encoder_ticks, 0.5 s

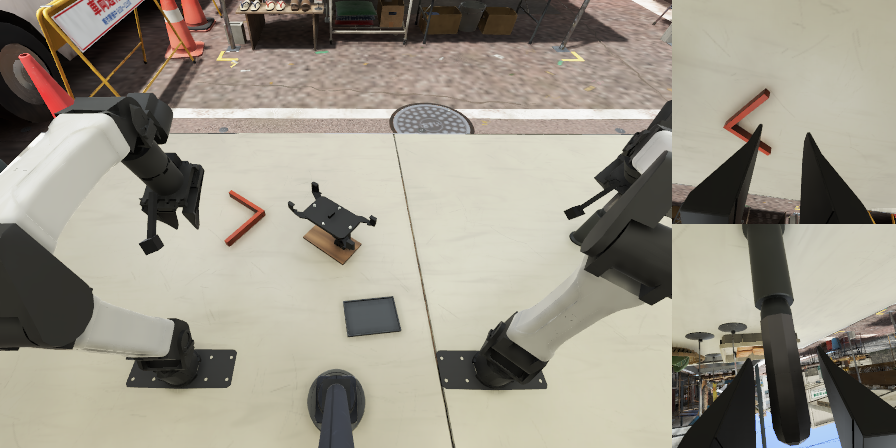R joints -41 6 102 25 107 14, 370 -622 158, 35 -68 -65, 89 46 -1, 60. L joints -1 -12 105 72 89 -1, 291 305 160, 24 0 -97, 0 100 0, 40. Camera -85 0 639, 62 0 -78, 0 -100 0
1581,2111,3207,2334,3261,2206,60,2031,1914,3246,2872,3065,2032,40

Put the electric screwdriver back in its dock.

1604,2043,3207,2404,3276,2222,60,2031,1914,3246,2872,3065,2032,40
